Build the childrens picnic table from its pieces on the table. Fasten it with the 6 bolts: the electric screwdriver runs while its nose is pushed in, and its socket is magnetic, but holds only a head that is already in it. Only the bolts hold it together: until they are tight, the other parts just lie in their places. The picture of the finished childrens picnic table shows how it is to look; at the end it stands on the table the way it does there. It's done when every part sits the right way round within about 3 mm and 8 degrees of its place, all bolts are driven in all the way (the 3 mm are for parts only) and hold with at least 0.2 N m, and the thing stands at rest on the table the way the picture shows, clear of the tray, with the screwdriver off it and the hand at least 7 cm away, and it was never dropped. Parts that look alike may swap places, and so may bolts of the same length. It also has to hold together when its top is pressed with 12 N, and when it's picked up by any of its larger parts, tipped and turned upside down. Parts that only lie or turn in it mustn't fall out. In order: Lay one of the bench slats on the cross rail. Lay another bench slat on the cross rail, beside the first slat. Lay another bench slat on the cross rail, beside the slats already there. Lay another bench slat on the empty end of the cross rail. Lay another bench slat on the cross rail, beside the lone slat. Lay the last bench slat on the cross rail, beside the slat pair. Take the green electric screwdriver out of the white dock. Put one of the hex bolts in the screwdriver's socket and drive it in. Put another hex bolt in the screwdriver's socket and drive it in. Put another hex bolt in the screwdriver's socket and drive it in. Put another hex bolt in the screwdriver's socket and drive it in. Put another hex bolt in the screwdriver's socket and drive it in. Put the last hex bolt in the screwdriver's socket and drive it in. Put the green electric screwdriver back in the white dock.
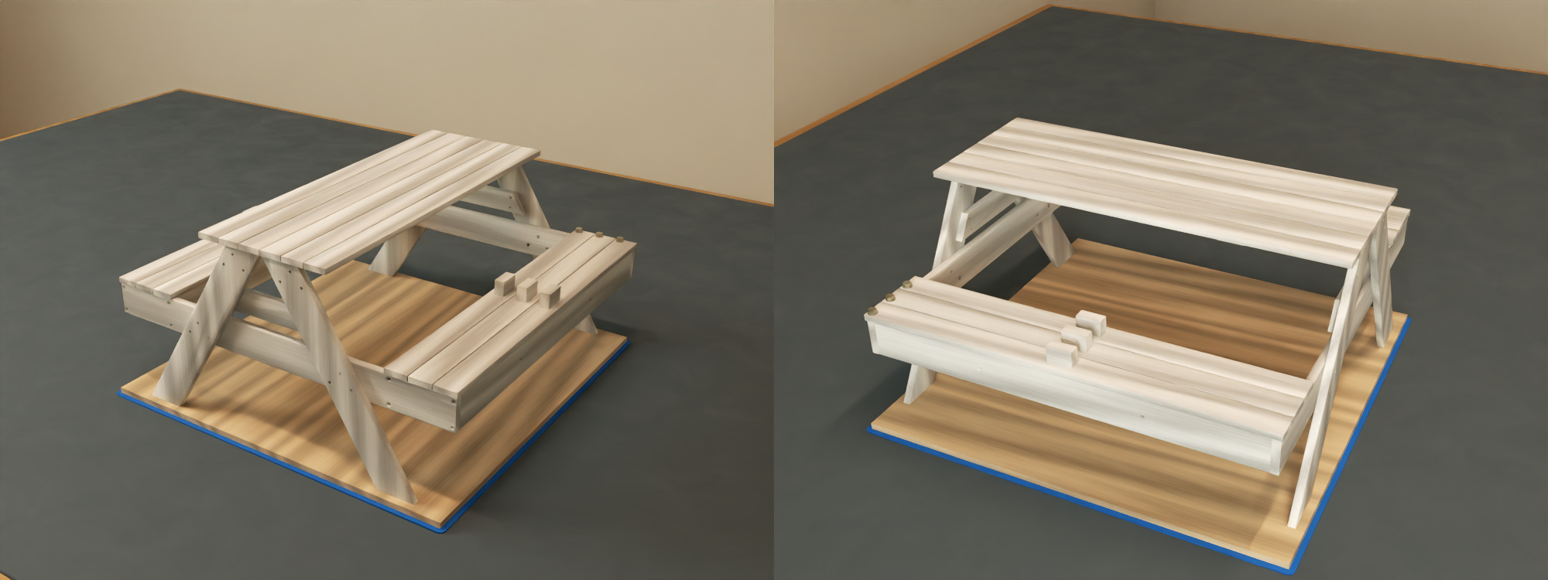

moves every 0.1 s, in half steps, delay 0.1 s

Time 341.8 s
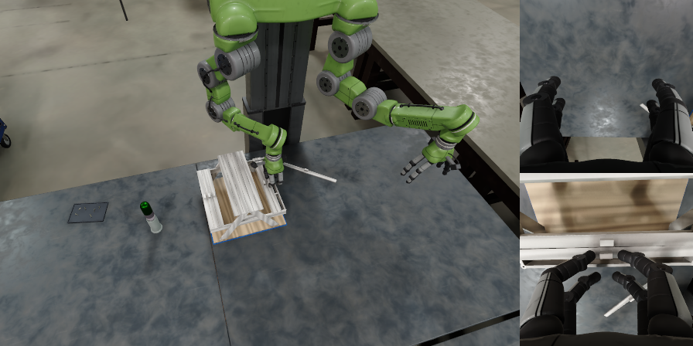C551 R517759445502600500471501596032t519477647i518525647m482517647r482483646e462707499 L653719425500600500404500474126t518574647i518426647m482426647r482574647e604683477

R499482502t500499499i500500499m500505500r500494500
R499480502i500498499m500504500r500496500
R499484502t500499500i500499500
R499490502
hold
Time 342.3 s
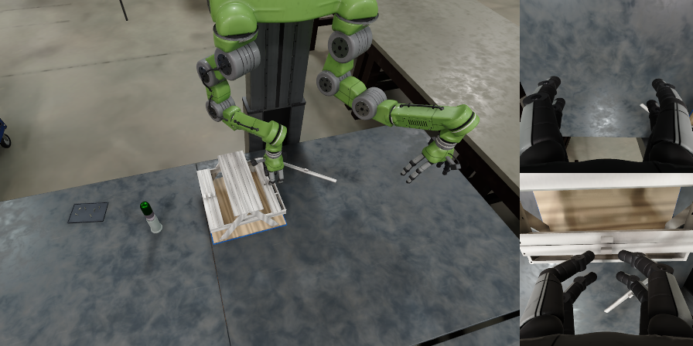C551 R517755445502600500471501596032t519476646i518524646m482523647r482476646e462706499 L653719425500600500404500474126t518574647i518426647m482426647r482574647e604683477

hold
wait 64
R497498500
R499484502
R499468502
R500452503
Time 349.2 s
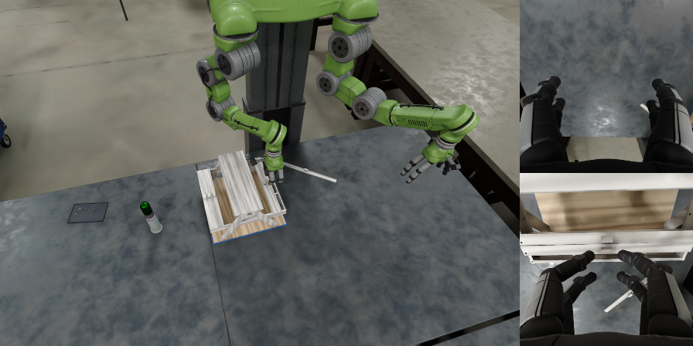C551 R517753445502600500471501596032t519476647i518524647m482524647r482476646e463706499 L653719425500600500404500474126t518574647i518426647m482426647r482574647e604683477

R499442502
R500434500
R499436502
R499444502
R499456502
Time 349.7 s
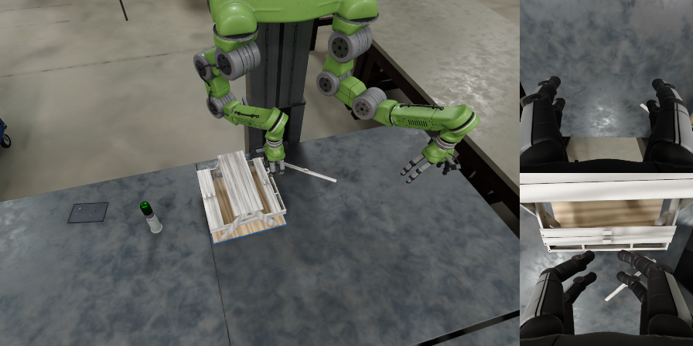C551 R517739445502600500471501596032t519476647i518524647m482524647r482476646e464699497 L653719425500600500404500474126t518574647i518426647m482426647r482574647e604683477

R499474502
hold
hold
hold
hold
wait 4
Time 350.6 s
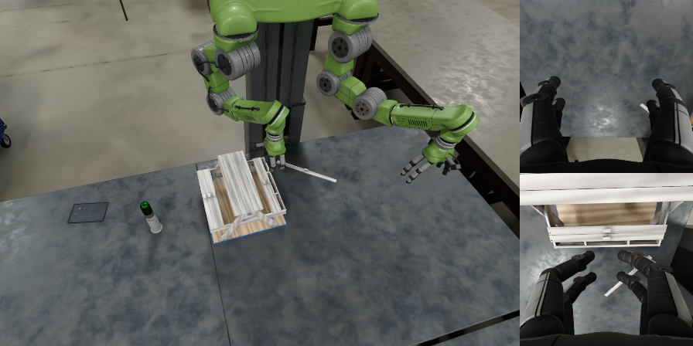C551 R517733445502600500471501596032t519476647i518524647m482524647r482476646e465695497 L653719425500600500404500474126t518574647i518426647m482426647r482574647e604683477

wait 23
B496500500
B487500500
B475500500
B463500500
B453500500
B444500501
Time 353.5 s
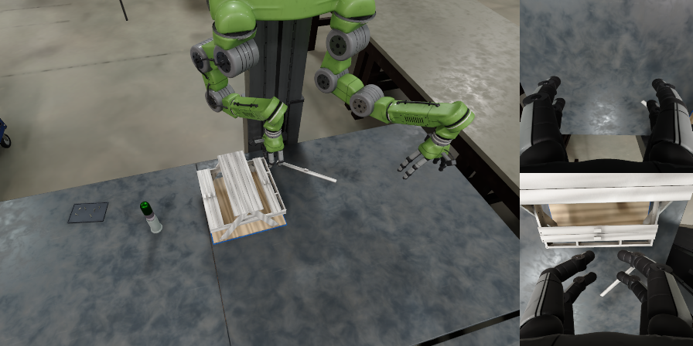C551 R515733453502600500471500596032t519476647i518524647m482524647r482476646e462695506 L651719432500600501404500474126t518574647i518426647m482426647r482574647e601683486

B438499501
B433499501
B432500500
B433500500
B436500500
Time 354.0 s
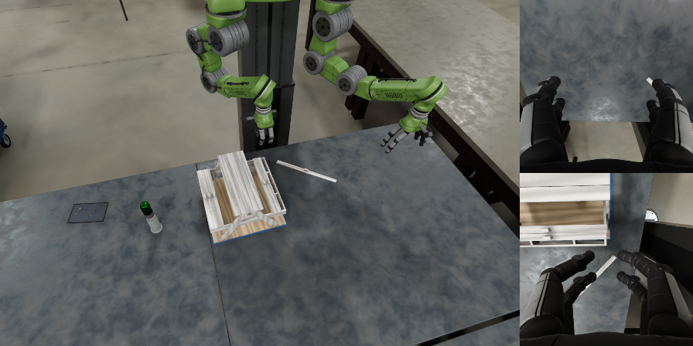C551 R506733484502600500471501596032t519476647i518524647m482524647r482476646e454695536 L642719464500600500404500473126t518574647i518426647m482426647r482574647e593683517

B441499501
B449500501
B459500500
B469500500
B481500500
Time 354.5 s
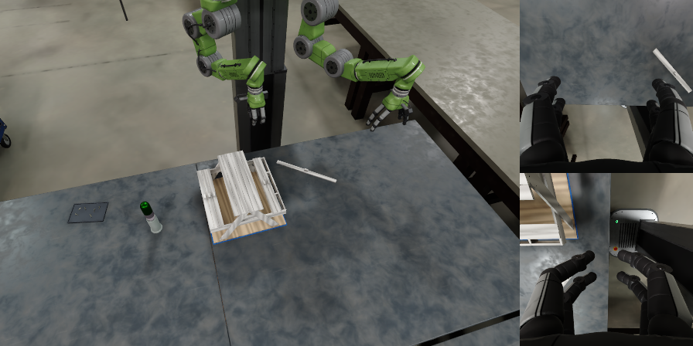C551 R498732513502600499471501596032t519476647i518524647m482524647r482476646e446695563 L635718493500600500404500473126t518574647i518426647m482426647r482574647e585683544

B492499500
B499493500
L500502493 B501483500
B501472500
B500463500
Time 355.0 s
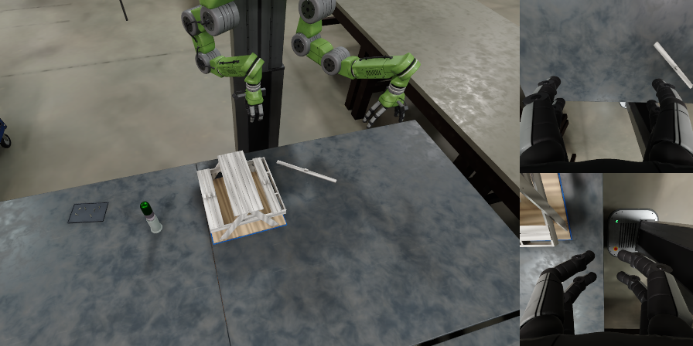C551 R496733516502600500471501596032t519476647i518524647m482524647r482476646e442695567 L632719496499600500404499473126t518574647i518426647m482426647r482574647e581683548

B500453500
B500445499
B500439499
B500436500
B501433500
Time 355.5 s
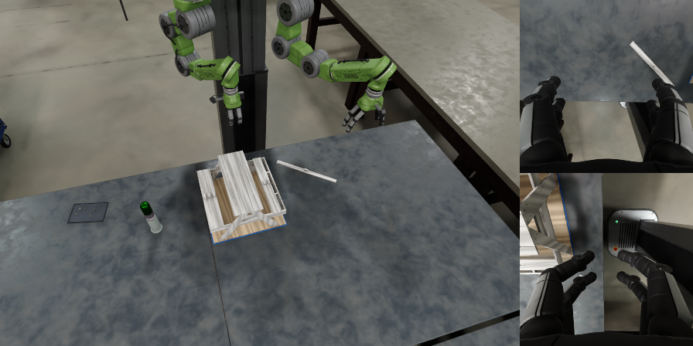C551 R471733509502600500471501596032t519476647i518524647m482524647r482476646e419695561 L607718489500600500404500473126t518574647i518426647m482426647r482574647e557683541

B501433500
B500434499
B500437500
B500441500
B500448500
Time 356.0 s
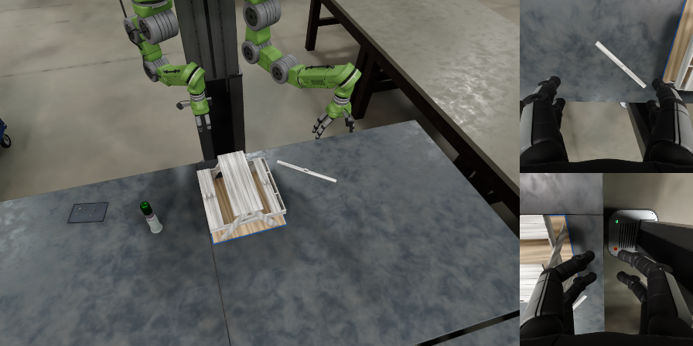C551 R438733500502600500471501596032t519476647i518524647m482524647r482476646e386695551 L575719479500600500404500473126t518574647i518426647m482426647r482574647e525683532

B500457499
B500466499
B500476500
B500487500
B501492495
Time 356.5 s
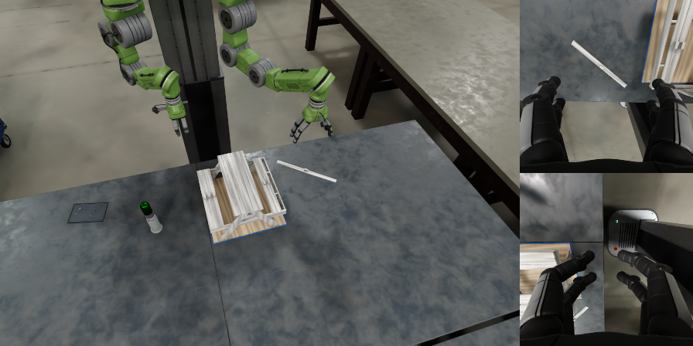C551 R417733494503600500471501596032t519476647i518524647m482524647r482476646e366695546 L554718473500600500404500474126t518574647i518426647m482426647r482574647e505683526

B502486482
B503473464
B503460447
B503452437
B504451436
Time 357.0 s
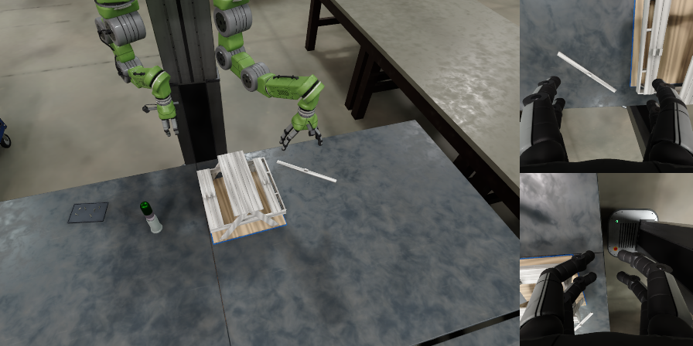C551 R405732492501600499479501598032t519476647i518524647m482524647r482476646e355695548 L539719460499600500402499482126t518574647i518426647m482426647r482574647e492683516

B504457444
B503468458
B501483478
hold
hold
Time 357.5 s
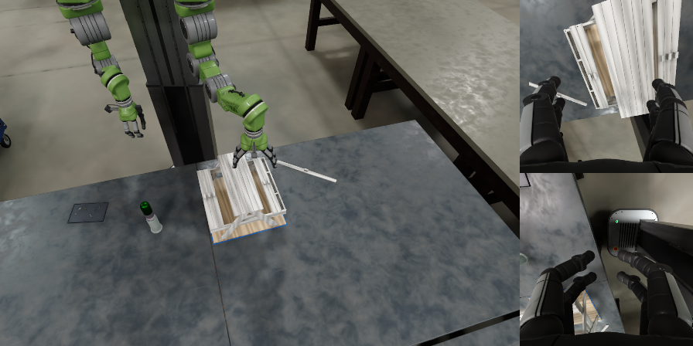C551 R371733491503600499497501600032t519476647i518524647m482524647r482476646e336695554 L498718436501600501400501499126t518574647i518426647m482426647r482574647e466683500

hold
hold
hold
hold
hold
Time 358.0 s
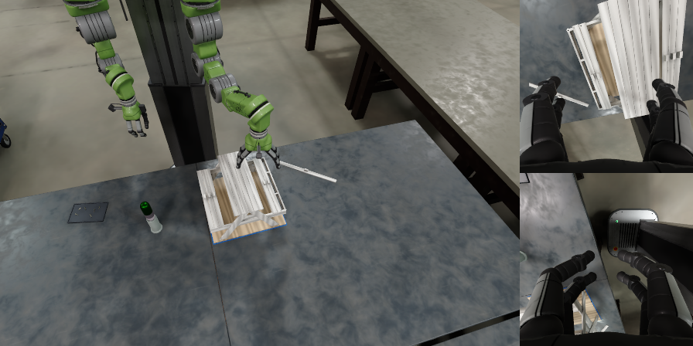C551 R374733491502600499497501600032t519476647i518524647m482524647r482476646e337695554 L501719436500600500400500499126t518574647i518426647m482426647r482574647e466683500

hold
hold
hold
hold
hold
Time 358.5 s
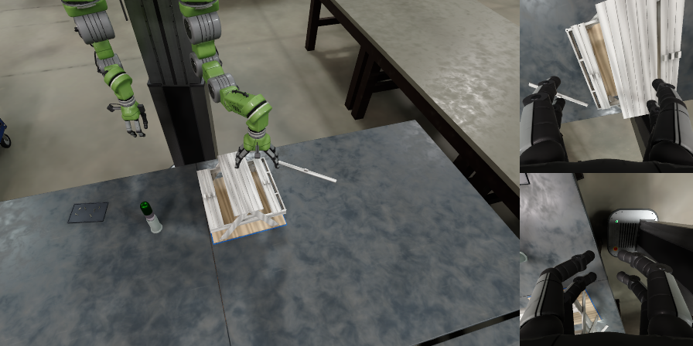C551 R374733491502600499497501600032t519476647i518524647m482524647r482476646e336695554 L500719436500600500400500499126t518574647i518426647m482426647r482574647e466683500

hold
L501500506500506500500t500495500i500505500m500505500r500495500
L512508511500522500500t500489500i500511500m500511500r500489500
L521516518500538500500t500488500i500512500m500512500r500488500e506510509
L529522522500550500500t500490500i500511500m500511500r500489500e505510514
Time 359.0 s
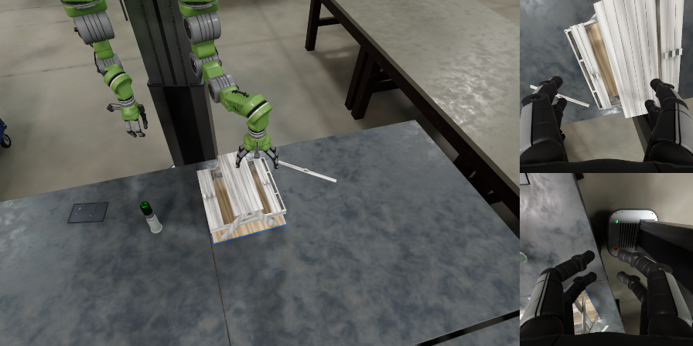C551 R374733491502600499497501600032t519476647i518524647m482524647r482476646e336695554 L501719437500600500400500505122t518569647i518431647m482431647r482569647e466684500

L531528526500556500500t500493500i500511500m500511500r500489500e505510516
L532530527500560500500t500495500i500511500m500511500r500489500e505512516
L532528527498560499500t500495500i500511500m500511500r500489500e505508516
L532528527498560499500t500494500i500511500m500511500r500489500
L532528527500562500500t500493500i500511500m500511500r500489500
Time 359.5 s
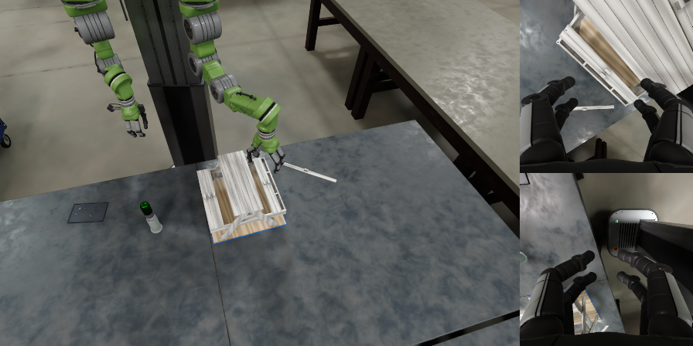C551 R374733491502600499497501600032t519476647i518524647m482524647r482476646e336695554 L509726442500600500414500552092t518556647i518448647m482448647r482552647e468686504

L532526527500562500500t500492500i500511500m500511500r500489500
L534526528500560500500t500491500i500512500m500512500r500488500
L534528528500560500500t500491500i500512500m500512500r500488500
L534528525500562497500t500491500i500512500m500512500r500488500
L532528527500562497500t500491500i500511500m500511500r500489500
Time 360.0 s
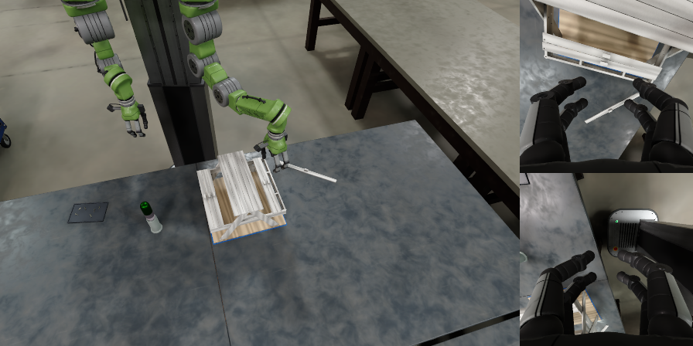C551 R374733491502600499497501600032t519476647i518524647m482524647r482476646e336695554 L518734449499600500453499588063t518544647i518465647m482465647r482535647e470693506

L532526527500562500500t500488500i500506500m500506500r500494500
L532526527500560500500t500488500i500505500m500505500r500495500
L535526526500560500500i500501500m500501500r500499500
L534526525501560498500t500494498i500512497m500512497r500488497
L534524525500562497500t500487495i500522492m500522492r500478492
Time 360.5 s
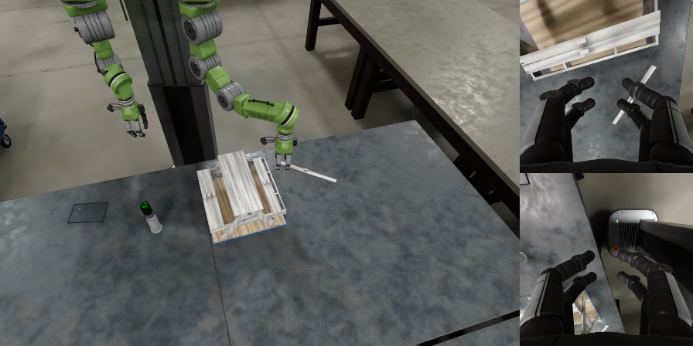C551 R374733491502600499497501600032t519476647i518524647m482524647r482476646e336695554 L527741456499600500505500600037t518528647i518475647m482475647r482525647e474699507

L532526527498562499500t500485495i500524491m500524491r500476491
L531528528500560500500t500500501i500492502m500492502r500508502
L530528527500560500500
L530528527498562499500
L531528526500562497500
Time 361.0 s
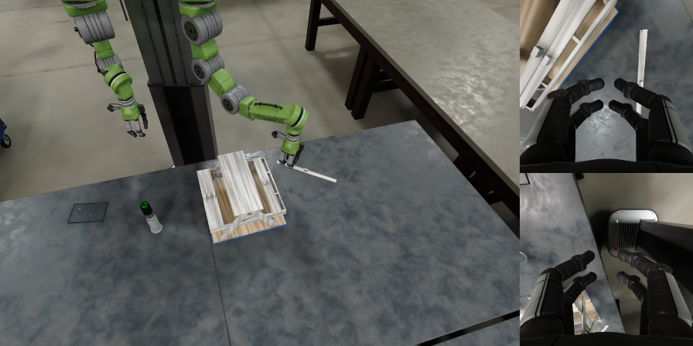C551 R374733491502600499497501600032t519476647i518524647m482524647r482476646e336695554 L535749462499600500556500583020t518521645i518484645m482484645r482516645e477704509

L534528525501562498500
L534526525501560498500
L534524525498560499500
L531524526498560499500
L531526526500562497500
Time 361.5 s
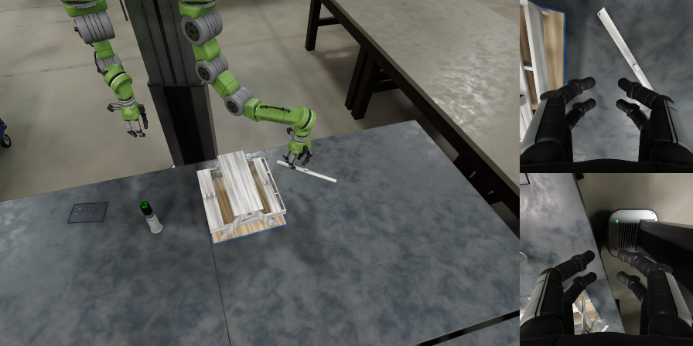C551 R374733491502600499497501600032t519476647i518524647m482524647r482476646e336695554 L544756468499600500591501542031t518524646i518476646m482476646r482524646e481707510

L530528527501562498500
L529528524501562498500
L529530524498560499500
L529530522498556499500
L523528520498550499500
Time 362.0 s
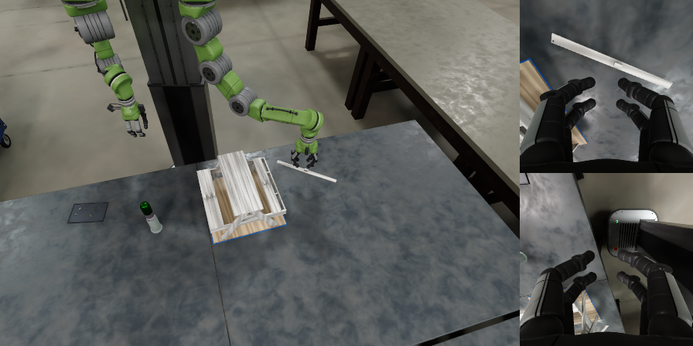C551 R374733491502600499497501600032t519476647i518524647m482524647r482476646e336695554 L552764474499600500599501489032t518524646i518476646m482476646r482524646e485708511

L515528514500540497500
L507532510500524497500
L502528507501510498500
L498516503
hold
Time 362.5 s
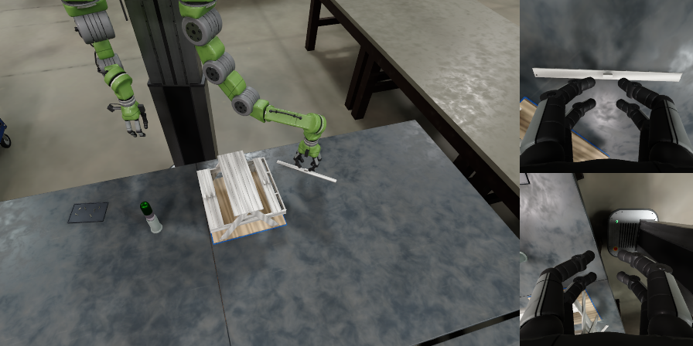C551 R374733491502600499497501600032t519476647i518524647m482524647r482476646e336695554 L556772478500600500592500461032t518524646i518476646m482476646r482524646e488708512

hold
hold
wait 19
Lt500499500i500501500m500501500r500499500
L500510497t500497500i500505499m500505499r500495499
L499524494t500494498i500510497m500510497r500490497
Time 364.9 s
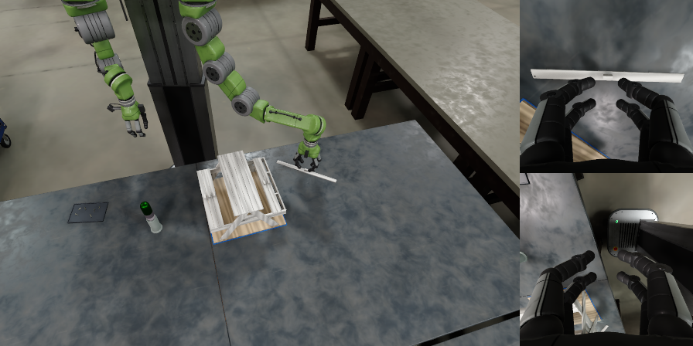C551 R374733491502600499497501600032t519476647i518524647m482524647r482476646e336695554 L556773478500600500592500461031t518523646i518476646m482476646r482524646e487709512

L498532493498500499500t500491498i500514496m500514496r500486496
L498532493t500502501i500497501m500497501r500503501
L498524496
L498516499
L497512500
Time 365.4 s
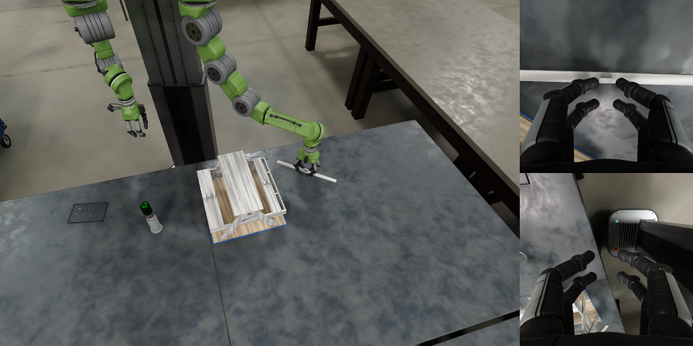C551 R374733491502600499497501600032t519476647i518524647m482524647r482476646e336695554 L556780476500600500592500461026t518522647i518480646m482480646r482520646e488709511

L497510500498502499500
L497506500
L498502503500500500500
hold
hold
Lt500497500i500502500m500502500r500498500
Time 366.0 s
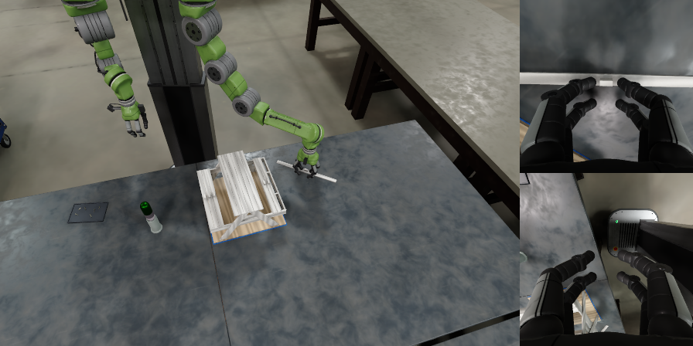C551 R374733491502600499497501600032t519476647i518524647m482524647r482476646e336695554 L556782476500600500592500460029t518523647i518477646m482477646r482523646e488709511

Lt500495500i500505500m500505500r500495500
Lt500494500
Lt500494500i500505500m500505500r500495500
Lt500495500i500505500m500505500r500495500
Lt500495500i500505500m500505500r500495500
Lt500499500i500502500m500505500r500495500
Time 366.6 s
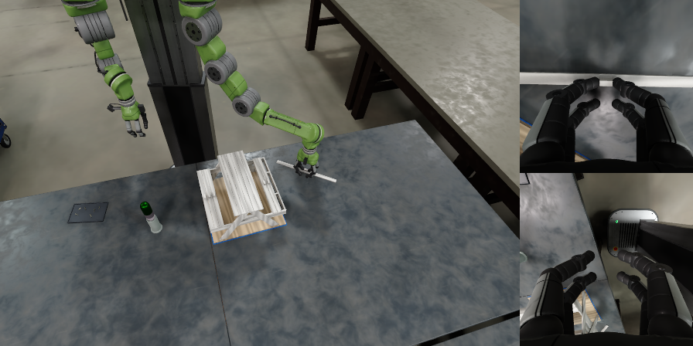C551 R374733491502600499497501600032t519476647i518524647m482524647r482476646e336695554 L556782476500600500592500460016t518515647i518483647m482484647r482516646e488709511

Li500499500m500505500r500495500
Lm500505500r500495500
Lm500505500r500495500
Lm500505500r500495500
Li500501500m500505500r500495500
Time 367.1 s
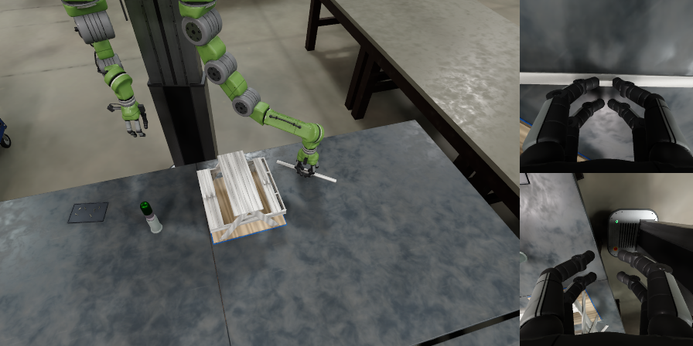C551 R374733491502600499497501600032t519476647i518524647m482524647r482476646e336695554 L556782476500600500592500460017t518515647i518482647m482491647r482509647e488709511

Lt500497499i500503499m500502499r500498499
Lt500493497i500510496m500507496r500493496
Lt500488495i500516494m500513493r500487493
Lt500488495i500518493m500515492r500485492
Lm500514493r500486493
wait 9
Li500516494
hold
hold
hold
hold
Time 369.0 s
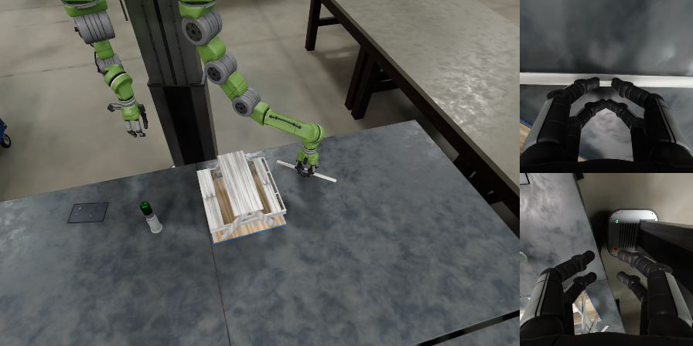C551 R374733491502600499497501600032t519476647i518524647m482524647r482476646e336695554 L556782476500600500592500460012t518513646i518484646m482494645r482506645e488709511

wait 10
L497492500
L496474502
L496458502500494500500
L499454502500478500500
L499456502500462500500
L497452500500450500500
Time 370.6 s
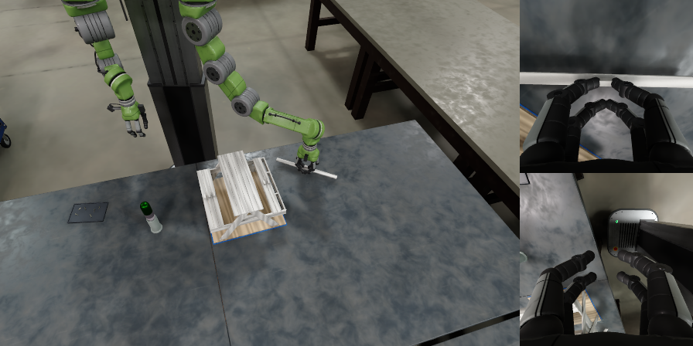C551 R374733491502600499497501600032t519476647i518524647m482524647r482476646e336695554 L556776476501600500594499466012t518513646i518484646m482494645r482506645e487709511

L497446498500444500500
L492446494500440500500e501498496
L486446489499440502500
L476450482500440503500
L471454476502440501500
